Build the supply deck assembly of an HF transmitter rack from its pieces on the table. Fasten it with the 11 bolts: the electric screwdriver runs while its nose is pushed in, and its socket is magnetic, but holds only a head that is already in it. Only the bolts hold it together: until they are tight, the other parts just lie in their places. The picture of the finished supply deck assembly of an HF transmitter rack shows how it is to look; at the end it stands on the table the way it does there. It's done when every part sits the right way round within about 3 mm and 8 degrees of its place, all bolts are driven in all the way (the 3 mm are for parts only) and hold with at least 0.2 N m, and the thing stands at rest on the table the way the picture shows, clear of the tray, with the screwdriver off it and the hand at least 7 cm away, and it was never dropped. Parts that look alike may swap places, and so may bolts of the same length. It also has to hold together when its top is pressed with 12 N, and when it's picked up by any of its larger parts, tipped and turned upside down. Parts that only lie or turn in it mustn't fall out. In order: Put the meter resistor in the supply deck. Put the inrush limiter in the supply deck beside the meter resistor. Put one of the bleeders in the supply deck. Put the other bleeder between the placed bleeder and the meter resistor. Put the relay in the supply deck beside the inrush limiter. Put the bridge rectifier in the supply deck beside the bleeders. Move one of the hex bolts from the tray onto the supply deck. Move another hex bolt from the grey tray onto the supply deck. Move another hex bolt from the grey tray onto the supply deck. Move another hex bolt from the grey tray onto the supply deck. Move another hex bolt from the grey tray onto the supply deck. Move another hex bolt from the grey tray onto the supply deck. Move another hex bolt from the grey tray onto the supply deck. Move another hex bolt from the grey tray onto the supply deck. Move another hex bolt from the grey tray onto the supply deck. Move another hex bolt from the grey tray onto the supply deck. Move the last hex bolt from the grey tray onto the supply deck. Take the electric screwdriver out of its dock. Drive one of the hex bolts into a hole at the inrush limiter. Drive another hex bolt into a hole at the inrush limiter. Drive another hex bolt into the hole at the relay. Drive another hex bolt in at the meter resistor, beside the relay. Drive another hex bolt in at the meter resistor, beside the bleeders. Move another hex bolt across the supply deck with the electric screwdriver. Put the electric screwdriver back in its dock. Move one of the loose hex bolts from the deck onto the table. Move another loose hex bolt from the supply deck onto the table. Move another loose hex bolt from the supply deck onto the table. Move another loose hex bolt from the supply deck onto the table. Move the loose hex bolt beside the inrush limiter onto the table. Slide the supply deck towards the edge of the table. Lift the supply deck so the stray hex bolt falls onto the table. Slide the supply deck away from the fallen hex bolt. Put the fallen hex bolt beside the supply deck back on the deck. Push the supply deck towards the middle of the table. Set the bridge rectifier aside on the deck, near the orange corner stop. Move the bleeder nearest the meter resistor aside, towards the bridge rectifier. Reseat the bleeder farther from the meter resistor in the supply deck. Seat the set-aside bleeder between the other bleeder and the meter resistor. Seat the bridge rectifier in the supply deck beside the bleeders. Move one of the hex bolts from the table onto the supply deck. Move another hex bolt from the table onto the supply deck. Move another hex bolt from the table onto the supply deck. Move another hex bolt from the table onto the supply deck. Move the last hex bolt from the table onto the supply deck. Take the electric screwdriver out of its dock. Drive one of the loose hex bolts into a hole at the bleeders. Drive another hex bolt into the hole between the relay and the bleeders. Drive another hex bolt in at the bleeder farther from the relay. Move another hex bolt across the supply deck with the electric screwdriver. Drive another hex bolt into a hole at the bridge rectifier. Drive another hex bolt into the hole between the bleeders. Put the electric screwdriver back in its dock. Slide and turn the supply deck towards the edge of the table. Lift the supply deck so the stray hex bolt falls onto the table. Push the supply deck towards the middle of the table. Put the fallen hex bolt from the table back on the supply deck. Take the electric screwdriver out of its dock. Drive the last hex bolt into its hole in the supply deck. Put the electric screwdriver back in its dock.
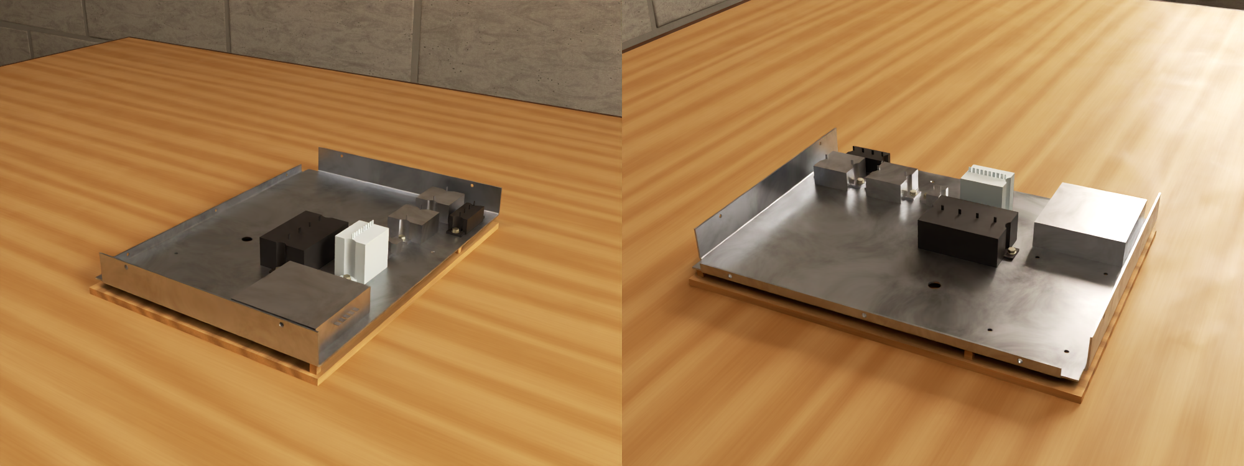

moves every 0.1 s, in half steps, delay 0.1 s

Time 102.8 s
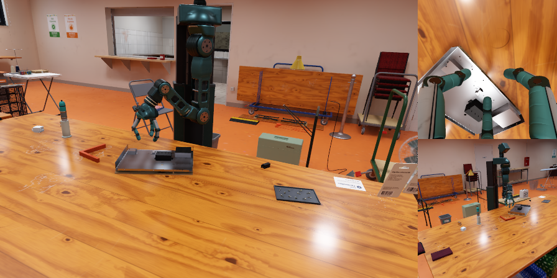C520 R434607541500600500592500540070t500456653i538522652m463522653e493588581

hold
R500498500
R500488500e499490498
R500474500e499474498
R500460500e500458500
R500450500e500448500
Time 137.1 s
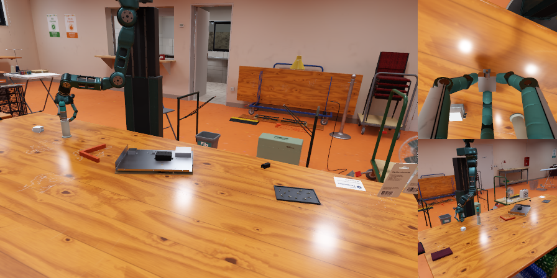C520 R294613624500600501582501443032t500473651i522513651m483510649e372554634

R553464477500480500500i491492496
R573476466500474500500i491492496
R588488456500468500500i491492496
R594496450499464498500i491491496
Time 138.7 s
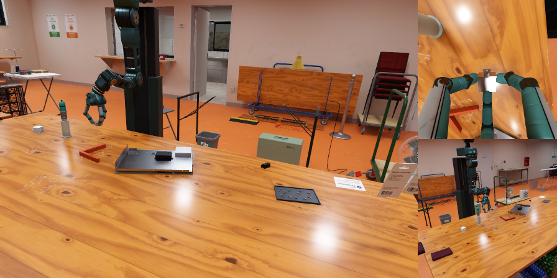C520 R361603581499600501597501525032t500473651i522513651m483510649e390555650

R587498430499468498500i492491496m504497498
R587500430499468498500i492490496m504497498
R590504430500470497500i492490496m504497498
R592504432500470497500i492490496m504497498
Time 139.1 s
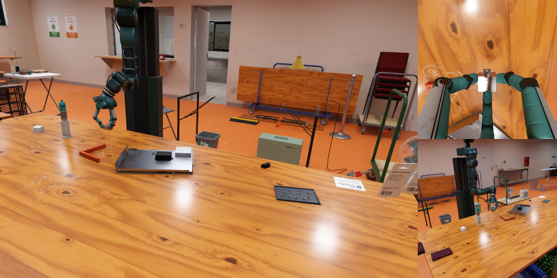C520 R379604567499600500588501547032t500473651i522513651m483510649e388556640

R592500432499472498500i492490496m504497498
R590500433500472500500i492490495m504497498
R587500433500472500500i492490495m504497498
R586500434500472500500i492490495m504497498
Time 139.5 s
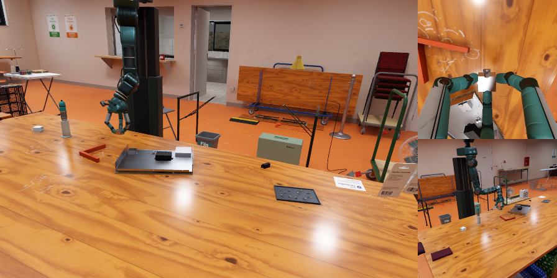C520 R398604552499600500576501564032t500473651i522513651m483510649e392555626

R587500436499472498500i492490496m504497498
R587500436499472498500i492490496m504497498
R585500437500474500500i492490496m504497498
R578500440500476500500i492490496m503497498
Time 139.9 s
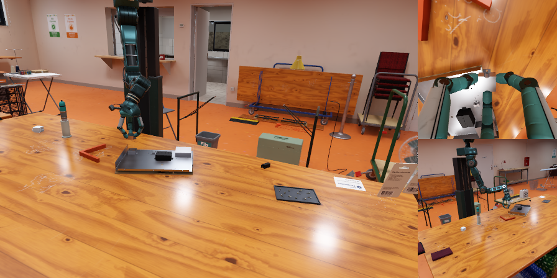C520 R417605538499600500562501579032t500473651i522513651m483510649e400551612

R567500449499478498500i492490495m503497498
R550500463499482498500i492490495m503497498
R534500475499488498500i492490495m503497498
R518500487499494498500i492490496m503497498
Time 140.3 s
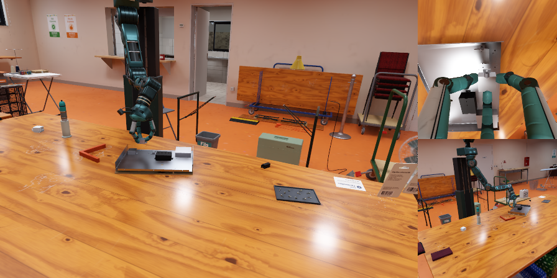C520 R431605528498600500548500588032t500473651i522513651m483510649e409544601

Ri492490496m503497498
R500498500i492490496m503497499
Ri492490495
Ri492489495
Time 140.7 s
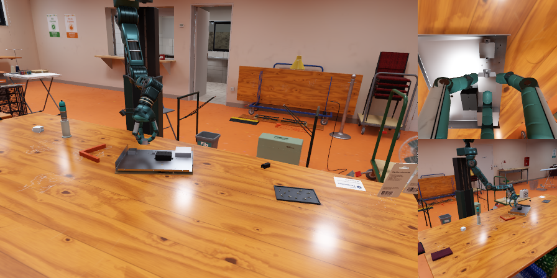C520 R433605526499600500546501589032t500473651i522513651m483510649e410543600

Ri492489495m503497498
Ri492489496m503497498
R500500500i492489496m503497498
Ri492489495m503497498
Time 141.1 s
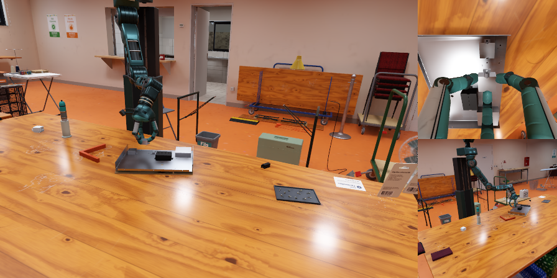C520 R433605526499600500546501589032t500473651i522513651m483510649e410543600

Ri492489495m503497498
Ri492489495m503497499
Ri492489495m502497499
R500500500i492489495m503497499
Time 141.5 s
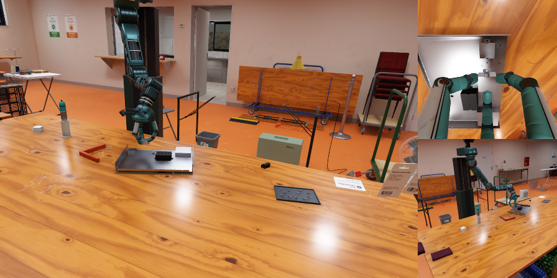C520 R433605526499600500546501589032t500473651i522513651m483510649e410543600

R500504500i492489495m503497498
R500512500i492489495m503497498
R500522500i492489495m503497498
R499528498i492489495m502497499
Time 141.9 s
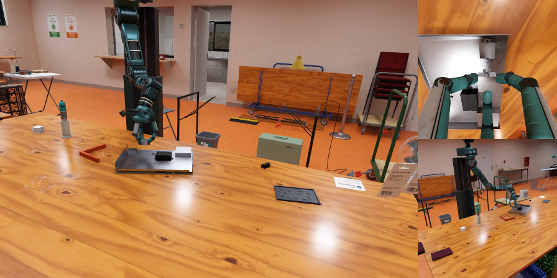C520 R433606526499600500546501589031t500473651i522513651m483510649e410543599

R497532500i492489495m502497499
R496534501i492489495m502497499
R498530501i492489496m502497499
R501520502i492489496m502497499
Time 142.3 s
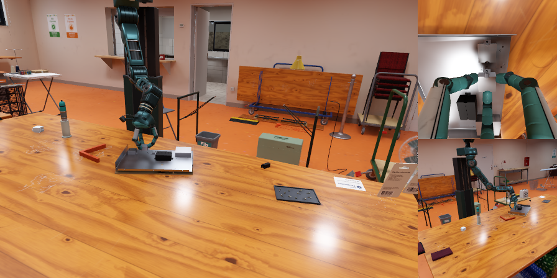C520 R433613526499600500546501589032t500473651i522513651m482510649e410542599

R503512500i492489495m502497498
R500508500i492489495m502497498
Ri492489495m502497499
Ri492489495m502497499
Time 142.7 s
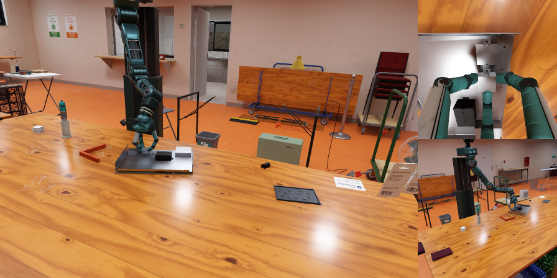C520 R433616526499600500546501589032t500473651i522513651m482510649e411541598

Ri492489495m502497499
Ri492489495m502497499
Ri492489495m502497499
Ri492489495m502497499
Ri492489495m502497499
Ri492489495m502497499
Ri492489495m502497499
R500502500i492489495m502497499
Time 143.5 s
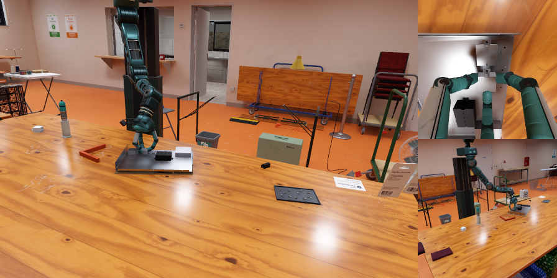C520 R433616526499600500546501589032t500473651i522513651m482510649e411541598

R500504497i492489495m502497499
R500506497i492489495m502497498
R500506497i492489495m502497498
R503504500i492489495m502497499
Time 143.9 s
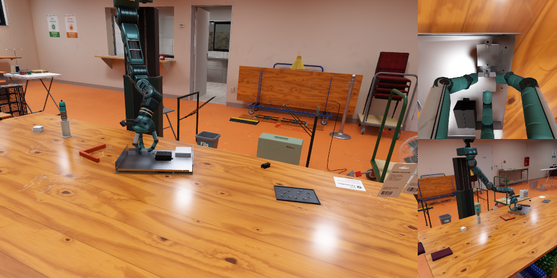C520 R433617526499600500546501589032t500473651i522513651m482510649e411541597

R504504502t501509497i492489495m502497499
R504506502t501509497i492489495m502497499
R503506503t501509497i492489495m502497499
R501506504t501509497i492489496m502497499
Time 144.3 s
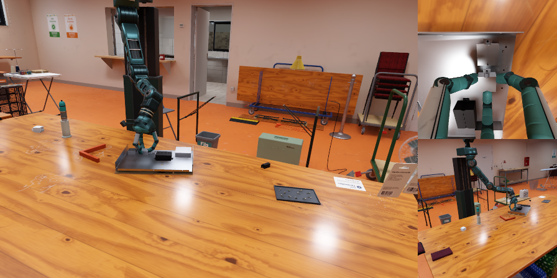C520 R433617526499600500546501589031t500473651i522513650m482510649e412540597

R499506506t501509497i492489496m502497499
R495506504t501508497i492489496m501497499
R496506501t501509497i492489496m501497499
R496504498t500510497m506496498
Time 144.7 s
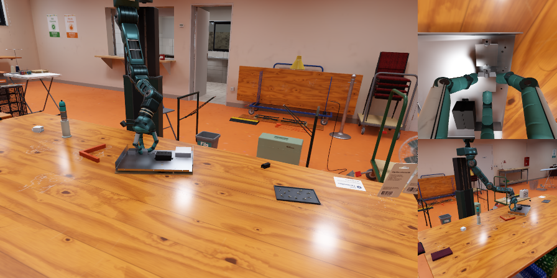C520 R433617526499600499546501589031t500474651i521512650m483510649e411541597

R497506497
R499506496i490494496
R500504497i489494496
R502502499t500507498m505497498
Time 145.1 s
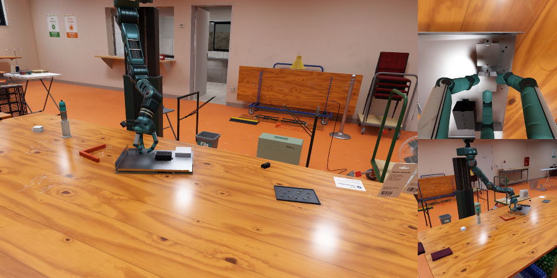C520 R433618526499600500546501589025t500477650i521512651m486508648e412540597

R501502502
hold
R498502504
hold
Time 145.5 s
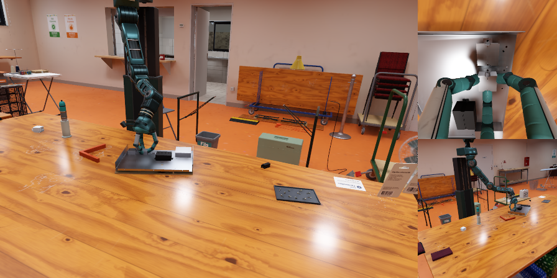C520 R433618526499600500546501589025t500478651i521512651m486508649e412540597

R498502501
hold
hold
hold
hold
Rm504498498
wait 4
R500502500i490494496
Rt500503499i496498498m501499499
Rt500499500i501500500m499500500
Rt500499500m499501500
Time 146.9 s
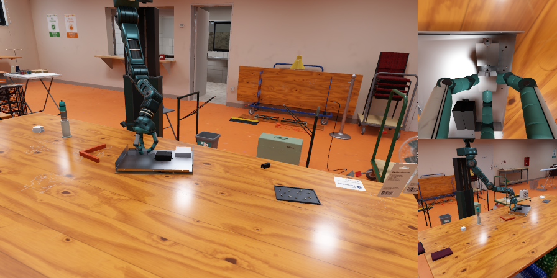C520 R433618526499600500546501589026t500477651i521512651m486508649e412541597

hold
Rt500499500i501500500m496502501
R494504499t500498500i501501500m493504502
hold
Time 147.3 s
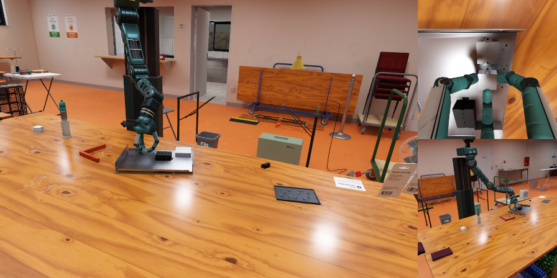C520 R434618526499600500546501589033t500473651i524514652m483510649e412540597

Rt500498501i501501501m494503502
R498498501t500496501i503502501m493504502
R498496501t500496501
R497498500t500497500
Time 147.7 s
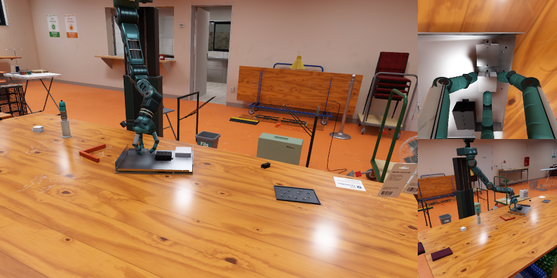C520 R433618526499600500546501589043t500470652i526515652m475514652e411541597

R496500498m497501501
R496498498
R499492498
R500482500
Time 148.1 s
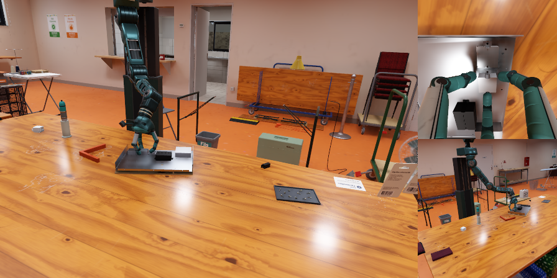C520 R432617526499600500546501589048t500468652i528516653m472516653e411541597

R501472502
R503466500
R506462498
R504468499
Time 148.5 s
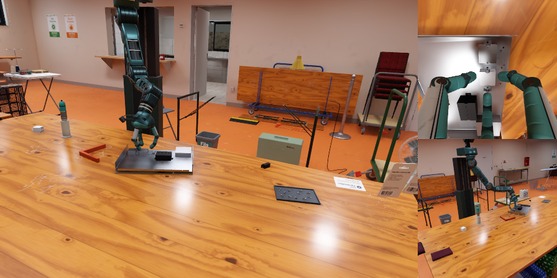C520 R433611526499600500546501589048t500468652i528516653m472516653e410542599

R503476500
R501488502
hold
hold
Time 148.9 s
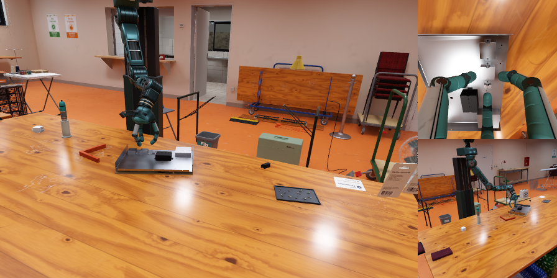C520 R433607526499600500546501589048t500468652i528516653m472516653e410542599

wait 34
Rt500498500i502501500m499501500
R496500511t500493500i507504500m494504500
R492500528t500490500i510506500m491505500
R482500554t500492500
R475500576
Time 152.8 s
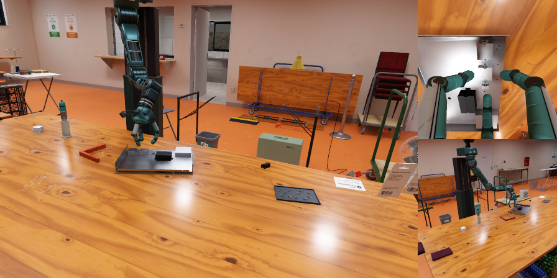C520 R433607528499600500546501589061t500461652i533519653m467519653e409544602

R475502573i501501500
R484500552
R493500526
hold
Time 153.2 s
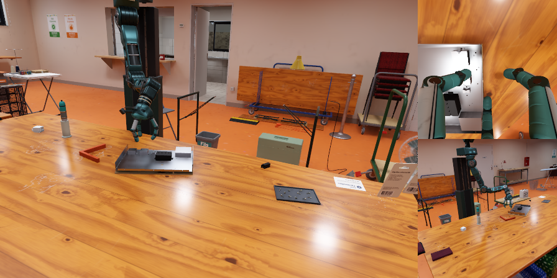C520 R428607542499600499546501589069t500457652i538522653m463521653e403551615

hold
hold
hold
hold
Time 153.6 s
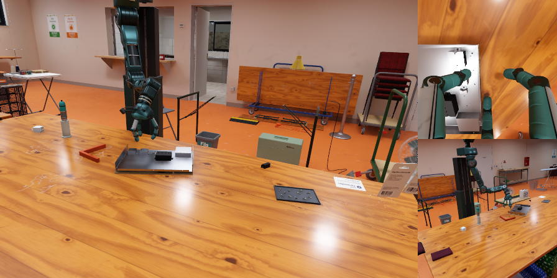C520 R428607543499600500546501589070t500457652i538522653m463521653e402551615

hold
R496500498 B502500494
R486500496500502500500 B507500482
R471500490502506499500 B514500466
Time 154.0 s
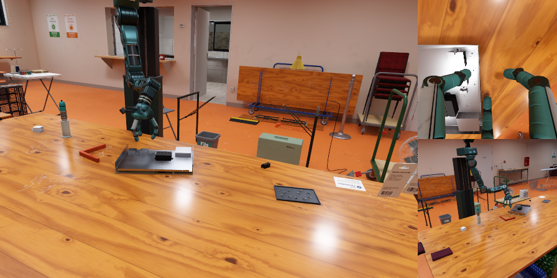C520 R427607543499600500546501589070t500457652i538522653m463521653e402551615

R454502486502510499500 B520499452
R446502482500514500500 B524499439
R446502488500512500500 B527498430
R456500495500510500500 B530498424
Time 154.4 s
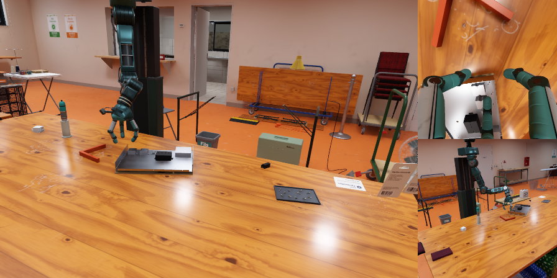C520 R403607530499600500562500578070t500457652i538522653m463521653e393551606

R467500501500508500500 B532497421
R480500501500506500500 B531497422
B529498427
R506500501500498500500 B526498435
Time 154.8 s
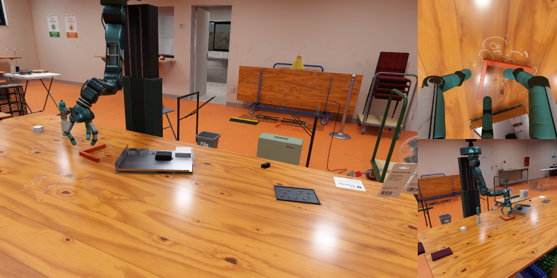C520 R364607519500600501581500558070t500457652i538522653m463521653e376552595

R520498499498494501500 B523498444
R530498496498492501500 B517499457
R540498492500490500500 B511499474
R551498489500488500500 B505499489
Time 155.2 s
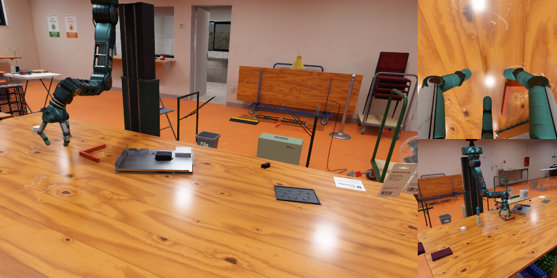C520 R342607515500600500588500547070t500457652i538522653m463521653e365552589

R555498488500488500500
R549498490500490500500
R532500494500492500500
R513500497
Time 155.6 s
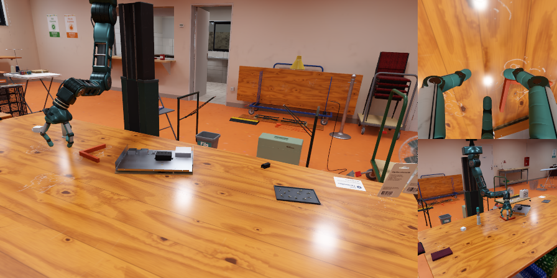C520 R350607512499600501585500552070t500457652i538522653m463521653e366551587

hold
R499500498
hold
hold
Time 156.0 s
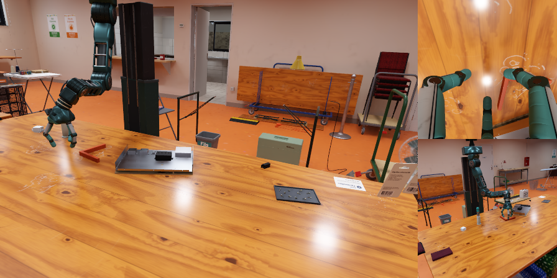C520 R351607512500600501584500554070t500457652i538522653m463521653e366551587

hold
B500500500
hold
hold
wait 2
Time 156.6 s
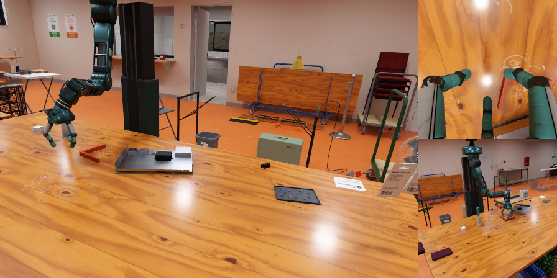C520 R351607512500600501584500554070t500457652i538522653m463521653e366551587

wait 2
R498500501
R492498506500504500500
R482496515500512500500
R466494528500520500500
R451492538500528500500
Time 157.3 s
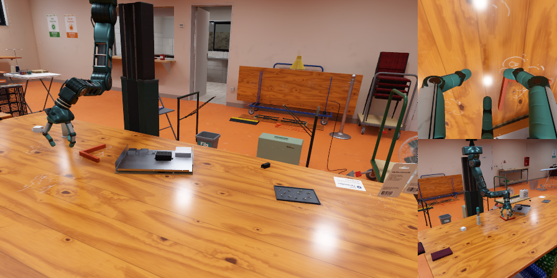C520 R350607513500600501586500550070t500457652i538522653m463521653e366551588

R434490549500536500500
R424490555500542500500
R419492559503544500500
R418492561503546500500
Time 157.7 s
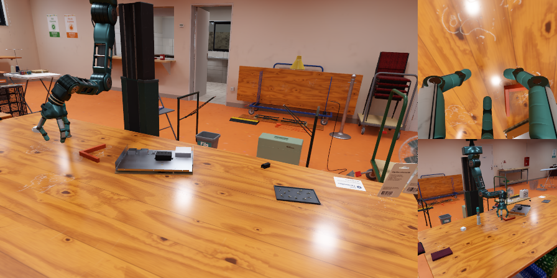C520 R337605523500600500596500527070t500457652i538522653m463521653e363553593

R417494563504546499500
R416496565504546499500
R415498563504546499500
R413498564507548499500
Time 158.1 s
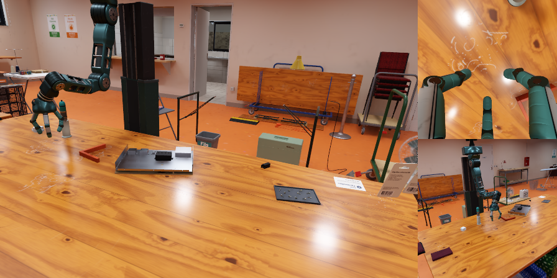C520 R319603536502600502600498494070t500457652i538522653m463521653e359553596

R415498563506550501500
R419498565503554500500
R424496571501558502500
R428496576503560503500
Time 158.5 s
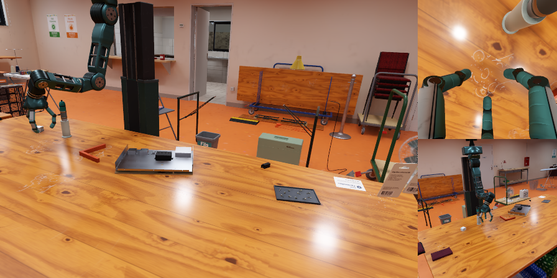C520 R302603550504600503591498458070t500457652i538522653m463521653e352553595

R432500578503564503500
R433502576501566504500
R434506581501566504500
R436510582502566506500
